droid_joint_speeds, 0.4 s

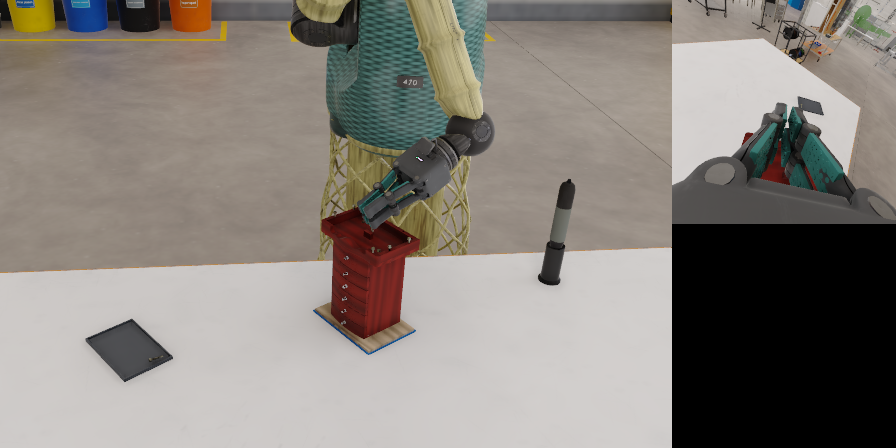R joints 135 -11 30 112 -89 -74 148, 717 -76 270, 51 -73 -46, -79 -61 9, 6. Torso joints 664. Base. Camera 1823 -92 854, -87 -4 -49, -6 100 3

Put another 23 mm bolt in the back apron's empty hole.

[-0.29, -0.17, 0.21, -0.05, -0.16, -0.90, 0.28, 1.00, 0.000, 0.000, 0.000, 0.000]
